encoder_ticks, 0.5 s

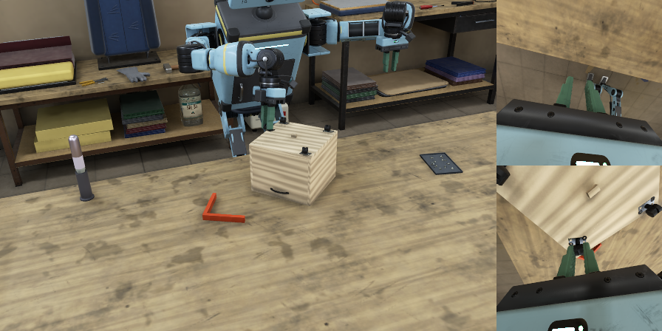R joints 127 23 -91 72 80 -93 -62, 656 -177 984, 23 -16 -96, 92 35 16, 16. L joints 119 69 -66 109 99 -113 42, 443 391 1039, 0 -1 -100, 2 -100 1, 24. Torso joints 380. Base. Camera 2043 -633 1622, -85 24 -47, 29 96 -5
3497,2308,1012,2862,2962,995,1344,16,3405,2836,1298,3284,3170,760,2526,24,380,0,0,2048

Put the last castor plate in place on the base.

3522,2330,963,2900,2925,1012,1030,0,3433,2838,1273,3283,3177,766,2526,24,379,0,0,2048
